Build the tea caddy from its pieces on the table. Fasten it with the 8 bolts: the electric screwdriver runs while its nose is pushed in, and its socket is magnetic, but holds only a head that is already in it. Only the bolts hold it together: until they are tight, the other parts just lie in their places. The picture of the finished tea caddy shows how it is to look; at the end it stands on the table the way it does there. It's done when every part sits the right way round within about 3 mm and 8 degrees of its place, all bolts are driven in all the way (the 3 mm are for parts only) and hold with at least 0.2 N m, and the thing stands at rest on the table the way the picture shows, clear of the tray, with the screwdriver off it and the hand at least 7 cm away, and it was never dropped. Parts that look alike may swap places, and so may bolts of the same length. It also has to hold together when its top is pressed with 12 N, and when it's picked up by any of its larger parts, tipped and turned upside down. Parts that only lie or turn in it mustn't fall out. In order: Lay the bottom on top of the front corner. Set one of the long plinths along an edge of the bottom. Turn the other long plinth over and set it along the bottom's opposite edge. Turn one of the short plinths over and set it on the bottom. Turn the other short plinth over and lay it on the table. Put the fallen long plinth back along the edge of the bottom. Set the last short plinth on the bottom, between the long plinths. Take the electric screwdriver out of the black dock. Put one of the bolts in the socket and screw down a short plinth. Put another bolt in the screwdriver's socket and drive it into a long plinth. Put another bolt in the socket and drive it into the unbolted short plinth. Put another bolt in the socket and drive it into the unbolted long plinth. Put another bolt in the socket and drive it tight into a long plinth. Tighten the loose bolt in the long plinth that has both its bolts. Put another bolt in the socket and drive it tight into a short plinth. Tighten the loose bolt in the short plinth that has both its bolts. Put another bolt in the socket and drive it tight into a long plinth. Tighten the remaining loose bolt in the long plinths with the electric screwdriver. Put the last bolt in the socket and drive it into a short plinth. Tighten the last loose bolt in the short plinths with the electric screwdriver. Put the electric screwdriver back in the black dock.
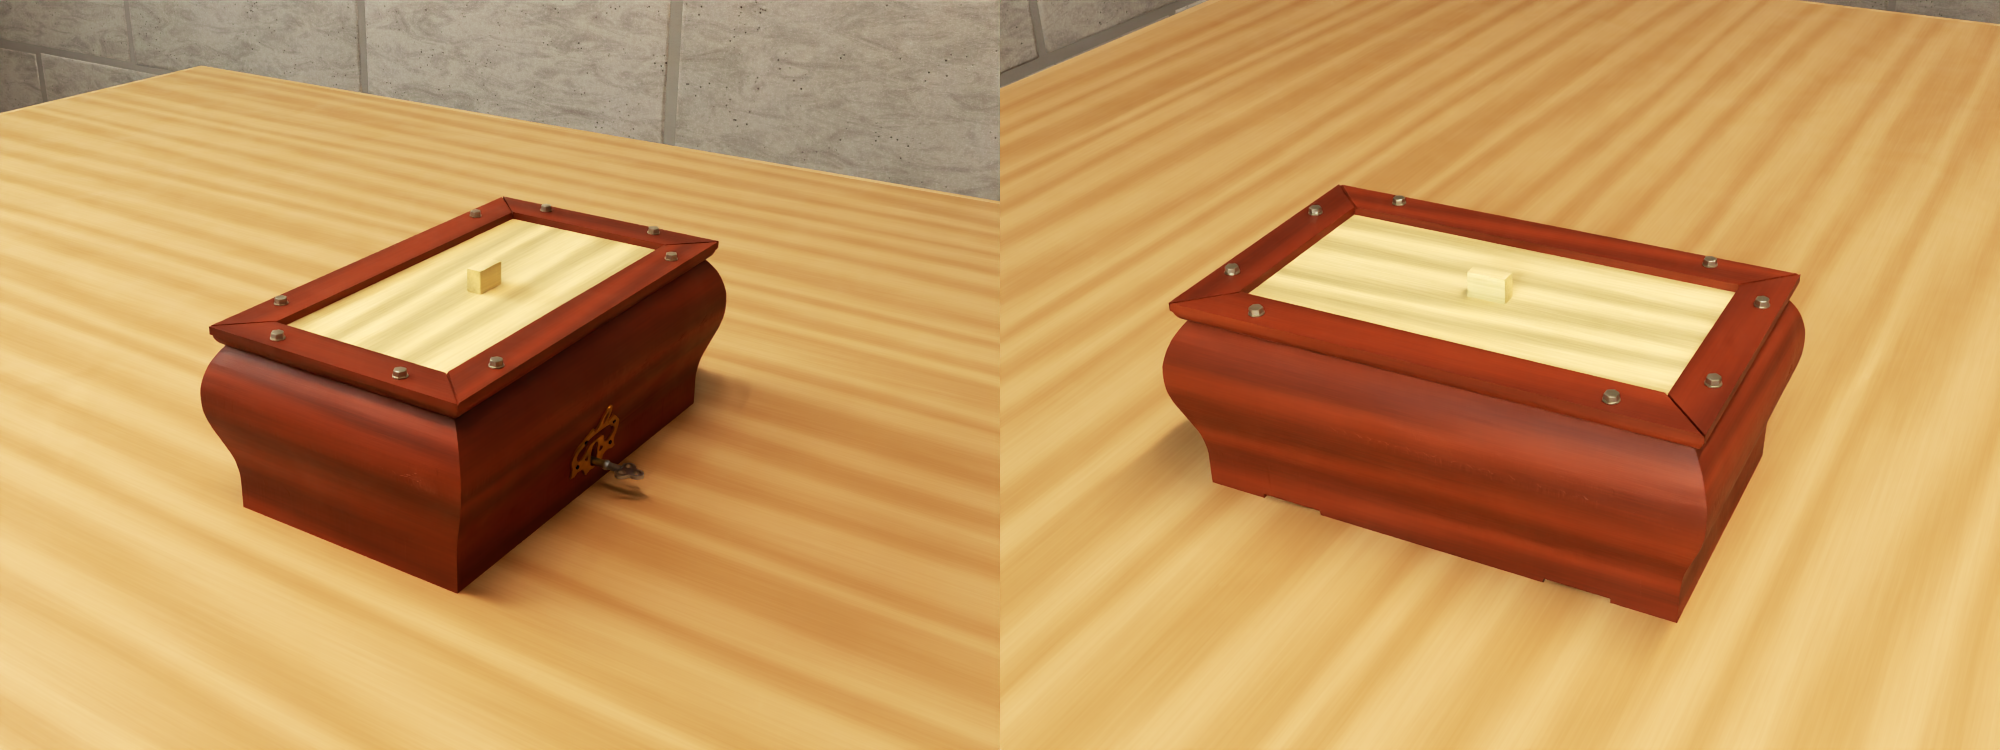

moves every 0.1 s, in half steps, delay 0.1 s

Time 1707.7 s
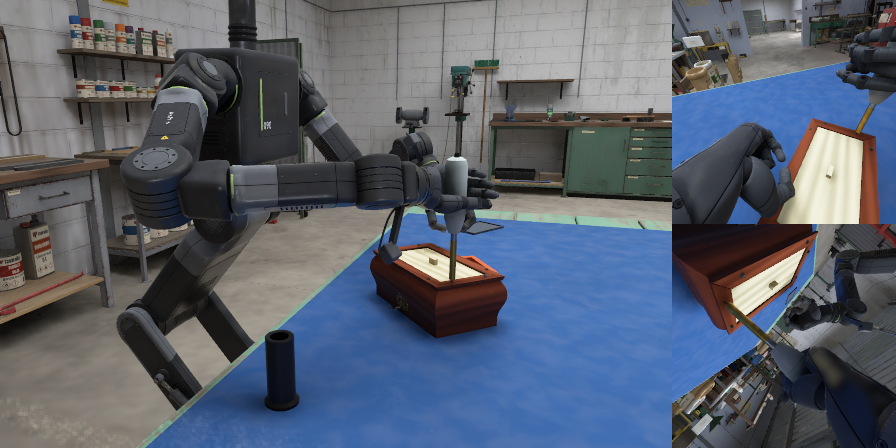C514 R562543447600506505494519598000t518566616i521578626m504542622r488559620l471565609e438532422 L556567495483588455407501536002t517465606i518441608m507456574r490459566l479461560e520561597

hold
hold
hold
hold
hold
hold
hold
Rl501499500
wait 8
Rl499500500
hold
hold
hold
Rl501500500
R499498503
R500500504
Rl500499500
R499502503
hold
R499504503
R499504503
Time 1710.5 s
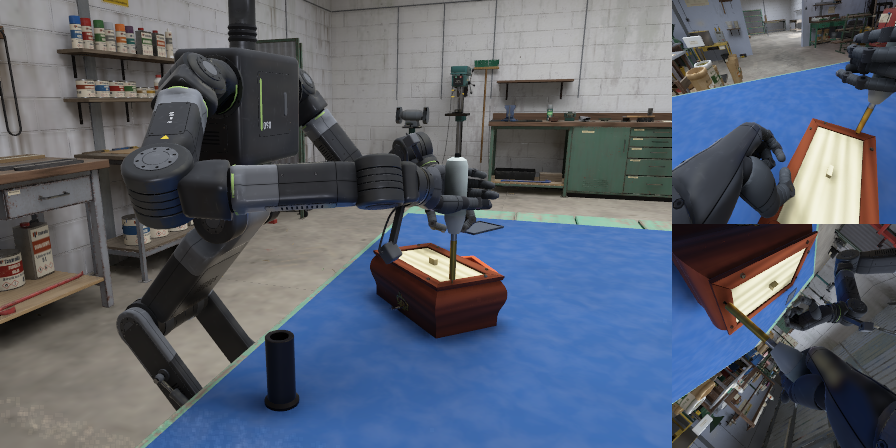C514 R562543447600507505494519598000t518566616i521578626m504542622r488559620l471565609e438532422 L556567495483588455407501536002t517465606i518441608m507456574r490459566l479461560e520561597

R499504503
R499504503
hold
R499506503i499495500l501500500
hold
Ri500495500
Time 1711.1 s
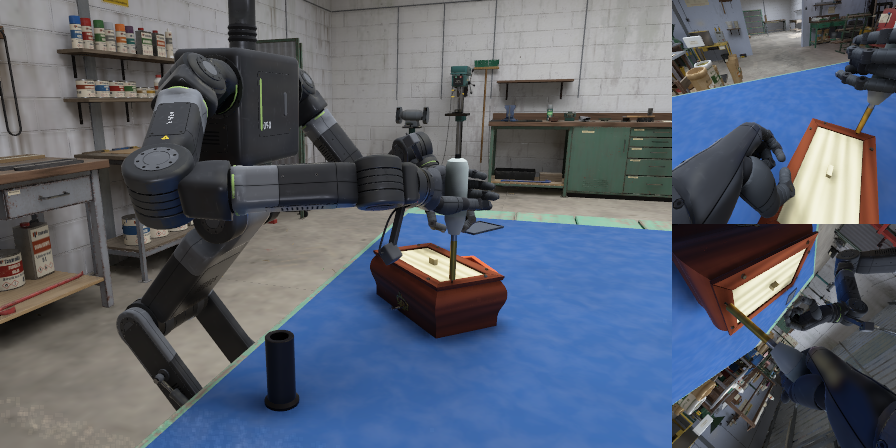C514 R562543447600507505494519598000t518566616i520578626m504542622r488559620l472565609e438532423 L556567495483588455407501536002t517465606i518441608m507456574r490459566l479461560e520561597

Rl500499500
R500506504
hold
hold
